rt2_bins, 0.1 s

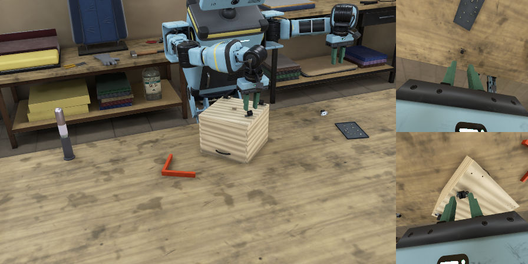R 623 -103 980, -13 -1 -99, 7 -100 0, 29. L 443 396 1041, 0 0 -100, 1 -100 0, 27. Base. Camera 1904 -674 1622, -85 23 -47, 29 96 -5

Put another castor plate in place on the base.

0 128 128 124 128 128 128 188 128 128 128 128 128 128 193 128 128 128
